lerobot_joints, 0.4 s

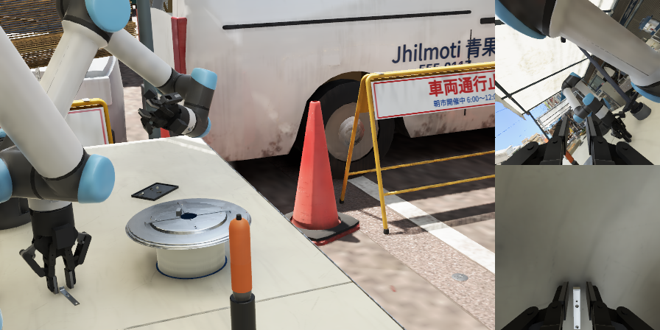R joints 54 9 135 143 90 124, 182 -22 27, 0 0 -100, 94 34 0, 24. L joints -25 36 94 15 67 -59, 434 347 258, -59 -71 37, -68 20 -70, 24. Camera 213 -1107 557, 29 91 -30, 95 -32 -4
{"right_j1.pos": 54.3, "right_j2.pos": 8.5, "right_j3.pos": 135.1, "right_j4.pos": 143.5, "right_j5.pos": 90.0, "right_j6.pos": 124.3, "right_grip.pos": 28, "left_j1.pos": -25.5, "left_j2.pos": 35.7, "left_j3.pos": 93.8, "left_j4.pos": 15.1, "left_j5.pos": 67.0, "left_j6.pos": -59.1, "left_grip.pos": 28}

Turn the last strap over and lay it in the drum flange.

{"right_j1.pos": 54.3, "right_j2.pos": 9.0, "right_j3.pos": 135.3, "right_j4.pos": 144.2, "right_j5.pos": 90.0, "right_j6.pos": 124.3, "right_grip.pos": 28, "left_j1.pos": -25.5, "left_j2.pos": 35.7, "left_j3.pos": 93.7, "left_j4.pos": 15.1, "left_j5.pos": 67.0, "left_j6.pos": -59.1, "left_grip.pos": 28}
